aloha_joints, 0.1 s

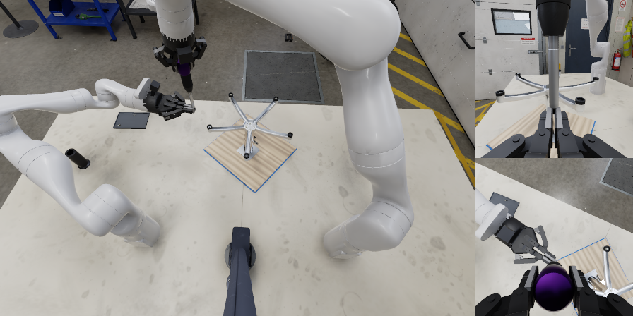R joints 46 37 -35 45 35 86 137, 445 187 1165, 33 17 -93, 43 -90 -1, 36. L joints -59 83 -68 99 -15 64 115, 448 209 981, -16 -99 -1, -99 16 0, 2. Camera -93 4 1570, 51 3 -86, 6 -100 0
[-1.029, 1.453, -1.185, 1.724, -0.256, 1.110, 2.013, 0.02, 0.795, 0.653, -0.605, 0.778, 0.618, 1.506, 2.388, 0.42]

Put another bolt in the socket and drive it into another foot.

[-1.027, 1.468, -1.182, 1.721, -0.258, 1.113, 2.018, 0.01, 0.790, 0.649, -0.606, 0.801, 0.619, 1.484, 2.379, 0.31]
